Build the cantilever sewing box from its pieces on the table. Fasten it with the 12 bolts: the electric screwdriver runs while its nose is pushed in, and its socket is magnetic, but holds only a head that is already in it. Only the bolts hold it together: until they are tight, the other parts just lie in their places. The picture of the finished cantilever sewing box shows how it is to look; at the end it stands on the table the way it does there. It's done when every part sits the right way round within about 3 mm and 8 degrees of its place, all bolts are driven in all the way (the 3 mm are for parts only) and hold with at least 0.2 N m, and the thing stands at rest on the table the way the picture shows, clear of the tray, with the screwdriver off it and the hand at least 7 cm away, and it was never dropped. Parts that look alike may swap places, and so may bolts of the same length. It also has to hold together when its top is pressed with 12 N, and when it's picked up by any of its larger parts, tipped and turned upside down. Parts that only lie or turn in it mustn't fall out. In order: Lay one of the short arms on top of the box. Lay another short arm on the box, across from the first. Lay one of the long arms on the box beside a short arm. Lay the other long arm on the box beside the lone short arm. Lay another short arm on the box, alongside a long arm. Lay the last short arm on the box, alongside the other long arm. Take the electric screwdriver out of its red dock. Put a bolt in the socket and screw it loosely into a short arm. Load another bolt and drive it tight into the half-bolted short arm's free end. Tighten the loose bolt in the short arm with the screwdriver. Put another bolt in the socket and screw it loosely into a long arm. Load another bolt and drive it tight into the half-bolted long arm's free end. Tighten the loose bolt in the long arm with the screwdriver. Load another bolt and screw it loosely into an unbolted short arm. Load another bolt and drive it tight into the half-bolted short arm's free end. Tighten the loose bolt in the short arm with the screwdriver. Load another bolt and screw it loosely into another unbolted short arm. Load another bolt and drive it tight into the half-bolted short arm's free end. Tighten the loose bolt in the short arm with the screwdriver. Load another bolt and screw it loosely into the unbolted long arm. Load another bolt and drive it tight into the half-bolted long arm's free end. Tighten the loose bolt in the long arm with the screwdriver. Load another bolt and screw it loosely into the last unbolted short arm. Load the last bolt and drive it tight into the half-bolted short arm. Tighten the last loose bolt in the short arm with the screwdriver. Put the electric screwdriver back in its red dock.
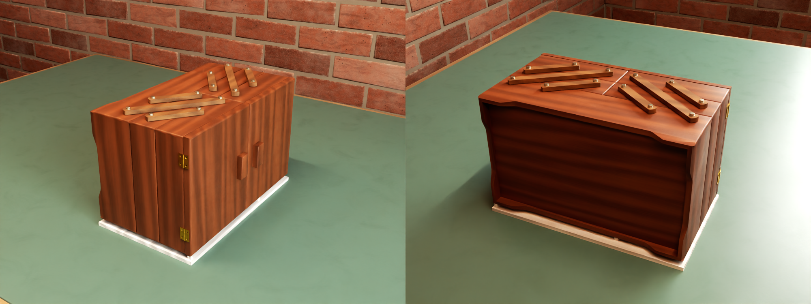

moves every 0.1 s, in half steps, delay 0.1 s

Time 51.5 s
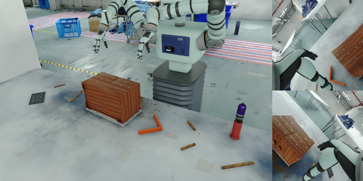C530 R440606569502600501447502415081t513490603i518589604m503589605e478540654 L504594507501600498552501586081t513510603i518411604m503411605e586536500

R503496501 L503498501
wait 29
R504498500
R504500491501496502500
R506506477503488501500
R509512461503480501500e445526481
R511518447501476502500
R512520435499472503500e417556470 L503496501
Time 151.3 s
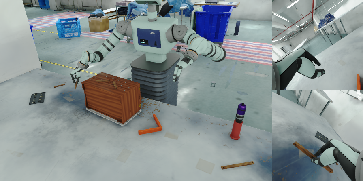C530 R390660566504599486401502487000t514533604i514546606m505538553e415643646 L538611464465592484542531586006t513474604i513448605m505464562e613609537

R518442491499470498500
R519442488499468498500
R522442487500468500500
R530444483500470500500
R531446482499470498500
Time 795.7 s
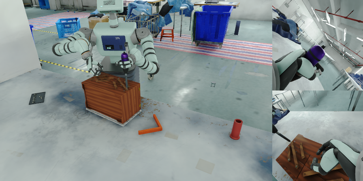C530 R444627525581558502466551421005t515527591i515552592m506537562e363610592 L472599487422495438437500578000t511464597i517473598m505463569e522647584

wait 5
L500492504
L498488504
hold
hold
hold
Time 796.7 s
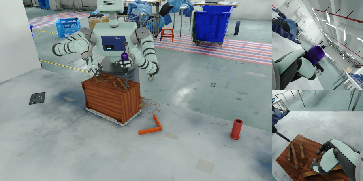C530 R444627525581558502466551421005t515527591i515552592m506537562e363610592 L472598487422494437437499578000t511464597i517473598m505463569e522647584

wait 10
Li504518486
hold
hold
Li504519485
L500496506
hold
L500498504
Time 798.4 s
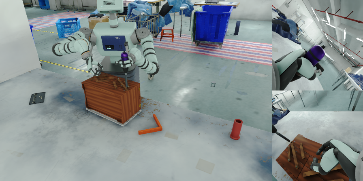C530 R444627525581558502466551421005t515527591i515552592m506537562e363610592 L472598488422494437437499578000t511464597i517472598m505463569e522647584

L498500502
hold
hold
hold
L500496504
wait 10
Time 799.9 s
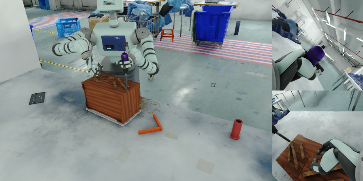C530 R444627525581558502466551421005t515527591i515552592m506537562e363610592 L472599488422494437437499578000t511464597i517473598m505463569e522648584

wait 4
L500496502
hold
L500496504
hold
hold
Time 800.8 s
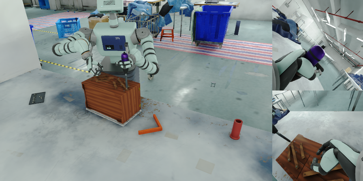C530 R444627525581558502466551421005t515527591i515552592m506537562e363610592 L472599487422494437437499578000t511464597i517473598m505463569e522648585

hold
hold
Li504518486
hold
hold
Li504519485
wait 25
L498496504
L498498502
hold
hold
Li504518486
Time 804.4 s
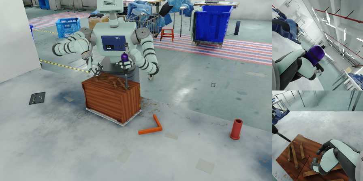C530 R444627525581558502466551421005t515527591i515552592m506537562e363610592 L472600487422494437437499578000t511464597i517473598m505463569e522648585

hold
hold
Li504519485
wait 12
L500496504
hold
L500498504
L498498504502500498500
L496498502502500496500
L494498502502500494500
L494496502
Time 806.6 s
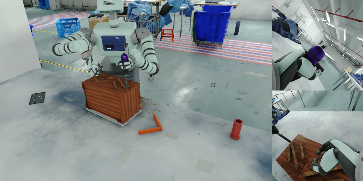C530 R444627525581558502466551421005t515527591i515552592m506537562e363610592 L471601487422496437437500578000t511464597i517473598m505463569e522648585

L494496500502500496500
L494498500504500494500
L494498502
L494496502502500496500
L494496500502500494500
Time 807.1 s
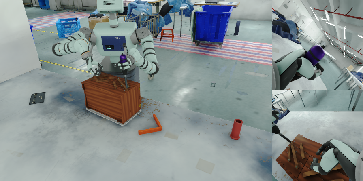C530 R444627525581558502466551421005t515527591i515552592m506537562e363610592 L470601487422500437437501578000t511464597i517473598m505463569e521647584

L494496500502500494500
L494496500502500496500
L494496500502500496500
L496496502502500496500
L496494502
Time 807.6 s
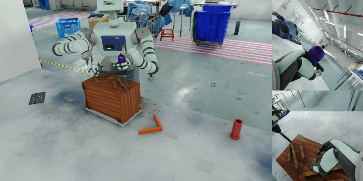C530 R444627525581558502466551421005t515527591i515552592m506537562e363610592 L468602486422504437437502578000t511464597i517473598m505463569e521645583

L496492502502500498500i504518486
L494494504e500492496
L494494502
L494494500i504519485
L494496500
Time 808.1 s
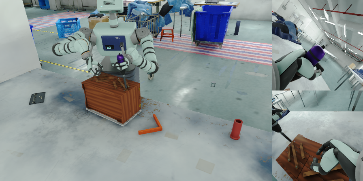C530 R444627525581558502466551421005t515527591i515552592m506537562e363610592 L467601486422504437437502578000t511464597i517473598m505463569e520644582

L492496502
L492494502
L494494500
L494496500
L494496500
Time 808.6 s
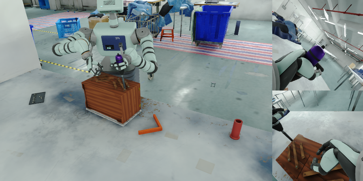C530 R444627525581558502466551421005t515527591i515552592m506537562e363610592 L465601485422504438438502578000t511464597i517472598m505463569e519644582

L496494502
L498494504500500500500
L502494504498500502500
L504494504498500504500
L506496506498500504500
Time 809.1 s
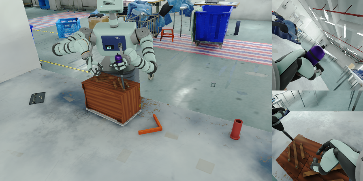C530 R444627525581558502466551421005t515527591i515552592m506537562e363610592 L465601485422502438438502578000t511464597i517473598m505463569e518644582

L506494506
L504492506498500504500
L504492506
L504494506500500502500
L506494506498500504500
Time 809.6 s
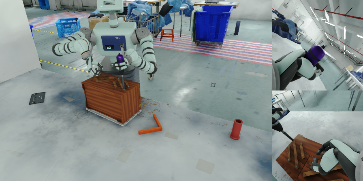C530 R444627525581558502466551421005t515527591i515552592m506537562e363610592 L466601485422499438438501578000t511464597i517473598m505463569e519646583

L506494506498500504500
L506494504498500504500
L504494504
L502494506500500502500
hold
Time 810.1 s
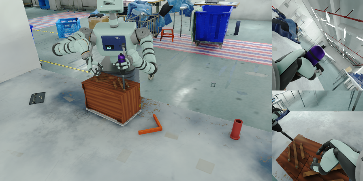C530 R444627525581558502466551421005t515527591i515552592m506537562e363610592 L468600486422494438437499578000t511464597i517473598m505463569e519647584

hold
hold
L500496502
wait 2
L498494506
L496496506
L498500504
L498502504
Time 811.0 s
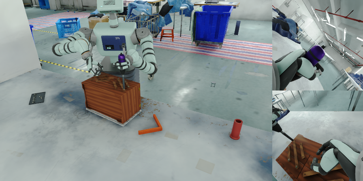C530 R444627525581558502466551421005t515527591i515552592m506537562e363610592 L468600486422494438438499578000t511464597i517473598m505463569e519648584

L500502504i504518486
L502502502
L504502498
L506502496i504519485
L508500496
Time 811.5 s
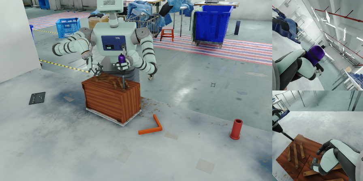C530 R444627526581558502466551421005t515527591i515552592m506537562e363610592 L468601486422495438438500578000t511464597i517473598m505463569e519648584

L508500496e506496498
hold
L500500502
L496500508
L495500510
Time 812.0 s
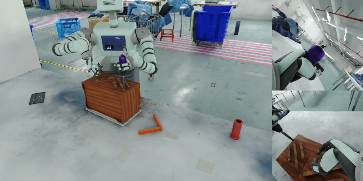C530 R444627526581558502466551421005t515527591i515552592m506537562e363610592 L469601485422495437437499578000t511464597i517472598m505463569e519647584

hold
hold
L500500502
hold
hold
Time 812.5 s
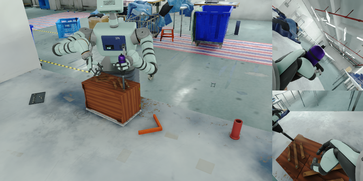C530 R444627525581558502466551421005t515527591i515552592m506537562e363610592 L468601486422495438438499578000t511464597i517473598m505463569e519648584

hold
hold
hold
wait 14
L502498502i504518486
L502494502
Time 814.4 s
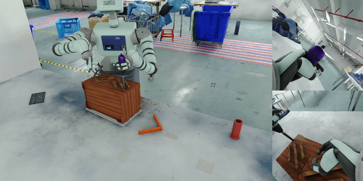C530 R444627525581558502466551421005t515527591i515552592m506537562e363610592 L468601486422495438438500578000t511464597i517473598m505463569e519648584

L500490502
Li504519485
L498492504
L498494506
L498498506
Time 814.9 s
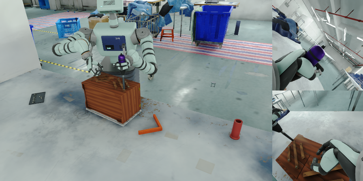C530 R444627525581558502466551421005t515527591i515552592m506537562e363610592 L468600486422494438437499578000t511464597i517473598m505463569e519648584

L498502504
L500502502
L504500498
L506500496
L508500494
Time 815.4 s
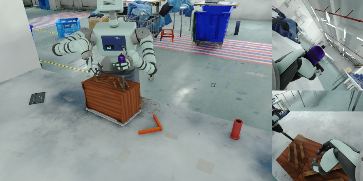C530 R444627526581558502466551421005t515527591i515552592m506537562e363610592 L468601486422495438438499578000t511464597i517473598m505463569e519647584

L508500494
hold
L502500502
L496500508e502502502
L495500510
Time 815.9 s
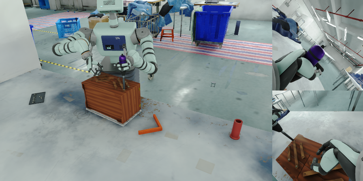C530 R444627526581558502466551421005t515527591i515552592m506537562e363610592 L469601485422495437437498578000t511464597i517473598m505463569e519647584

L496498506
hold
L500500504
hold
hold
